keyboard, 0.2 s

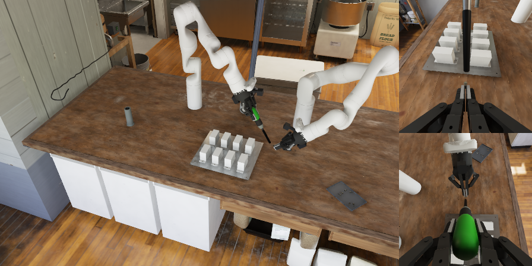R 227 909 1275, 48 87 -13, -36 6 -93, 34. L 358 1079 1236, -72 66 21, 28 0 96, 2. Camera 1190, -2 62 78, 100 3 0

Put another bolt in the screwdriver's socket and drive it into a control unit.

R> x10 L> a9 w3 x2
